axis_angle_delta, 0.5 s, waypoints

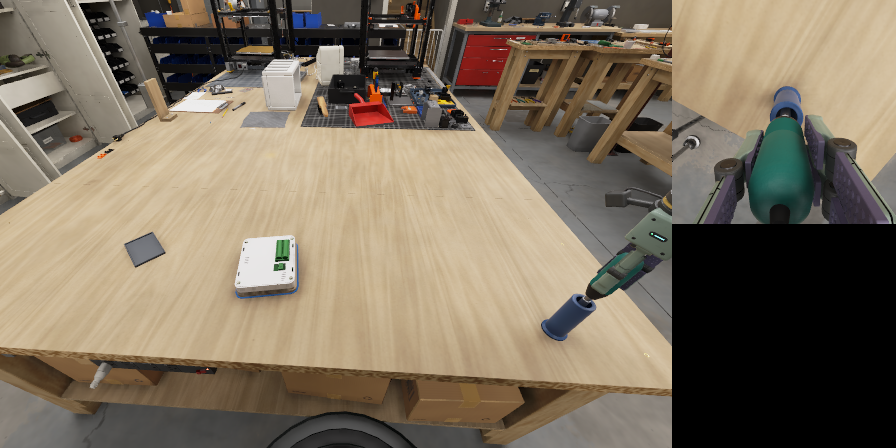R 549 -459 186, 1 3 -100, 50 -87 -3, 33. Base. Camera 240 4 567, 75 3 -66, 5 -100 0

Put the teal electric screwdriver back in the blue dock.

position: 0.0 -0.1 -2.9; rotation: 0.32 -0.94 0.11 0.2; gripper: 0.0
